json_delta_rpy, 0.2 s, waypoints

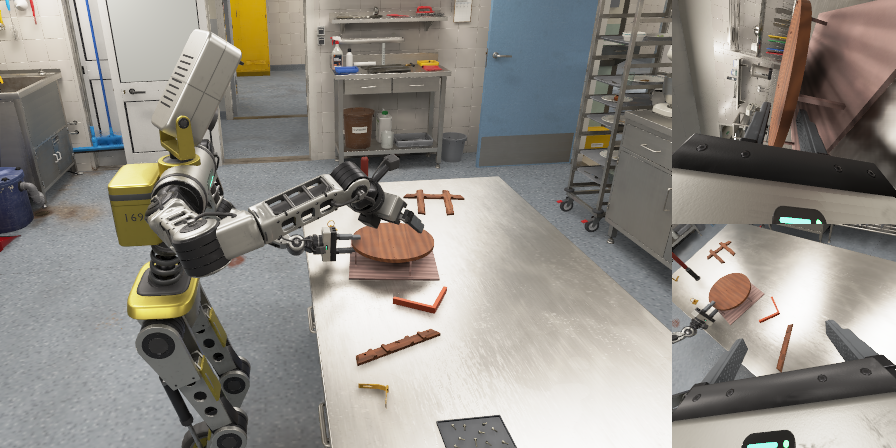R 530 -291 434, 54 54 -64, 71 -71 0, 110. L 535 321 69, 100 1 -4, -4 0 -100, 37. Base. Camera 294 -1349 926, 9 90 -42, 99 -11 -1

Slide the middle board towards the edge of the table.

{"right": {"position": {"x": -0.3, "y": 0.6, "z": -0.2}, "rotation": {"roll": 0.0, "pitch": 0.5, "yaw": -0.5}}, "left": {"position": {"x": -0.3, "y": 0.1, "z": -0.1}, "rotation": {"roll": 0.2, "pitch": -0.2, "yaw": -0.8}, "grip": 0.22}}
